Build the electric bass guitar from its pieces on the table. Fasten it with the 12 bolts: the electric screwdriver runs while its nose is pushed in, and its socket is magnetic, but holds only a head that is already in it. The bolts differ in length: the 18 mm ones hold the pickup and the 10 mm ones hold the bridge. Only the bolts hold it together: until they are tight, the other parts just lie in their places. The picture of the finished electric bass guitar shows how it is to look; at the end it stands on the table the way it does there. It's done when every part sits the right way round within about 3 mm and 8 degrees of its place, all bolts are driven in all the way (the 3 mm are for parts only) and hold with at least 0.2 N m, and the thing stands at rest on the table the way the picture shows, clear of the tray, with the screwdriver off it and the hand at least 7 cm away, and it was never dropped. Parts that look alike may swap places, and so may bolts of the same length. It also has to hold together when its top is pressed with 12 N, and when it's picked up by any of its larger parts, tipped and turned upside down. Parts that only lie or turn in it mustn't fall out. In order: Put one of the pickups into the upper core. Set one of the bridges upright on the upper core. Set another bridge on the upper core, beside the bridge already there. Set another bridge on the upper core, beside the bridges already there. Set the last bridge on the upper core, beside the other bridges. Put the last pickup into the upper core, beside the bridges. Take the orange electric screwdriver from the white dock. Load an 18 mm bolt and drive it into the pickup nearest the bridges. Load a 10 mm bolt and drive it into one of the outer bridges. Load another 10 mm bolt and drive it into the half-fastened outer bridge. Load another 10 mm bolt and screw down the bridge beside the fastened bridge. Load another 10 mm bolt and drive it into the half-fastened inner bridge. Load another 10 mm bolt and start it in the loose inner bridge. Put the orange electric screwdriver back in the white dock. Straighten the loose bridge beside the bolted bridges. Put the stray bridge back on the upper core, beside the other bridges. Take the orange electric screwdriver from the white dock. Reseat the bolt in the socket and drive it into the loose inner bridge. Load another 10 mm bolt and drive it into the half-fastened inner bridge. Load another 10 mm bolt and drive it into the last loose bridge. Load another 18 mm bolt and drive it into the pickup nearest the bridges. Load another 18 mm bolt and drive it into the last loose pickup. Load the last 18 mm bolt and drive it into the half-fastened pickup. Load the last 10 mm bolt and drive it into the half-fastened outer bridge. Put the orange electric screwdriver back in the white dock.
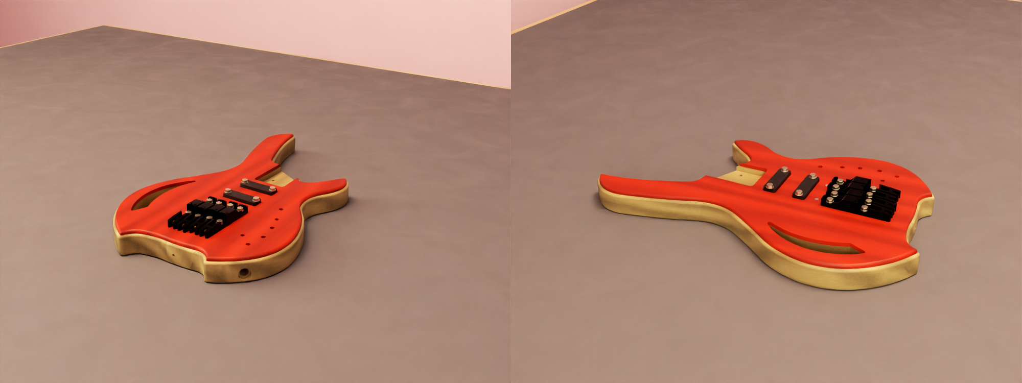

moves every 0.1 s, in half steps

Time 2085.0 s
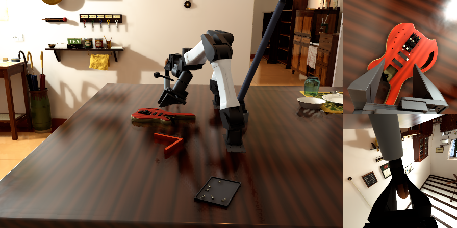C517 R494592796429501570430507429027 L489615645455589492484501599072

hold
hold
hold
hold
hold
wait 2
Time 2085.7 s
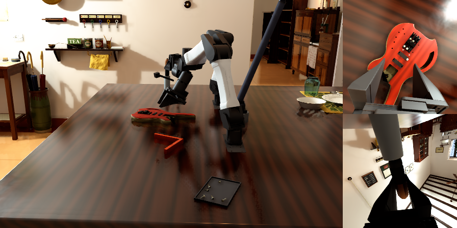C517 R494592796429501570430507429027 L489615645455589492484501599072

hold
hold
hold
hold
hold
hold
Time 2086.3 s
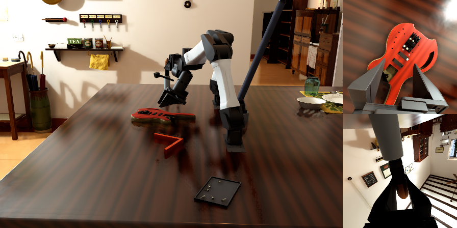C517 R494592796429501570430507429027 L489615645455589492484501599072

hold
hold
hold
hold
hold
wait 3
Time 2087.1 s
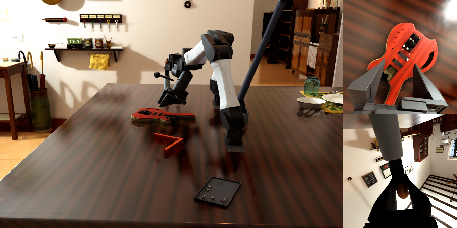C517 R494592796429501570430507429027 L489615645455589492484501599072

hold
hold
hold
hold
hold
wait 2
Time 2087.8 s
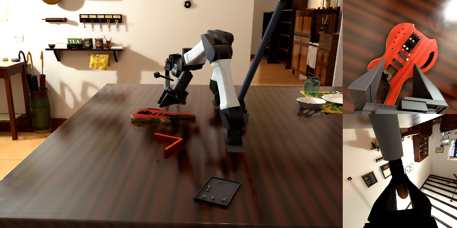C517 R494592796429501570430507429027 L489615645455589492484501599072

hold
hold
hold
hold
hold
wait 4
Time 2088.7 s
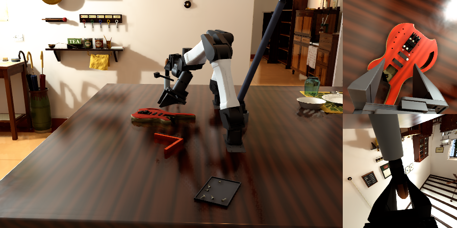C517 R494592796429501570430507429027 L489615645455589492484501599072

hold
hold
hold
hold
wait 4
R496476502507500507533
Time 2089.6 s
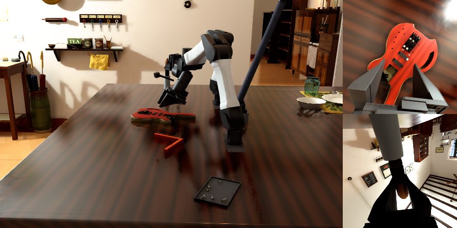C517 R494592796429501570430507429027 L489615645455589492484501599072

hold
hold
hold
hold
hold
